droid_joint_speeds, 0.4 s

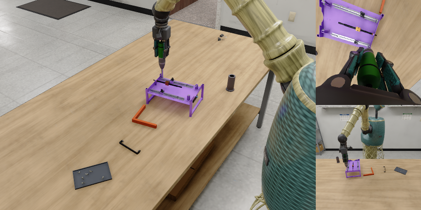R joints 140 15 -44 94 24 -48 -131, 623 -710 241, 2 -2 -100, 95 -31 2, 35. Torso joints 606. Base. Camera 414 646 946, 14 -78 -61, -99 -15 -3

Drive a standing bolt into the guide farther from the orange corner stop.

[0.00, 0.00, 0.00, 0.00, 0.00, 0.00, 0.00, 1.00, 0.000, 0.000, 0.000, 0.000]
